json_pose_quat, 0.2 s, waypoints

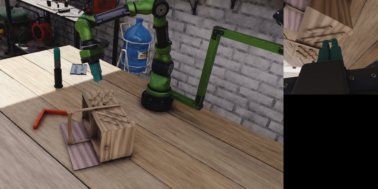R 347 -88 223, -1 41 -91, -96 -25 -10, 6. Camera 1016 626 708, -71 -51 -49, -63 77 12
{"arm": {"position": [0.347, -0.088, 0.223], "rotation": [0.165, -0.779, 0.591, 0.128], "gripper": 0.006}}

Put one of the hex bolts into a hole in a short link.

{"arm": {"position": [0.367, -0.045, 0.229], "rotation": [0.129, -0.866, 0.476, 0.081], "gripper": 0.000}}
